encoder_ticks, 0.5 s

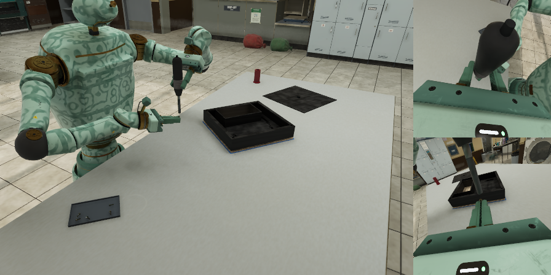R joints 74 46 -89 127 -4 -32 -95, 491 5 911, 56 81 -19, 82 -57 -1, 2. L joints 84 30 -47 105 127 -96 9, 500 17 1053, 1 -75 -66, -100 0 0, 35. Torso joints 222. Base. Camera 1088 -805 1407, -43 75 -50, 87 50 0
2886,2567,1034,3497,2006,1681,969,2,3006,2388,1514,3247,3493,960,2152,35,222,0,0,2048

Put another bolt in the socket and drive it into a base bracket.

2889,2563,1034,3492,2009,1681,969,0,3003,2391,1514,3249,3494,961,2150,26,223,0,0,2048
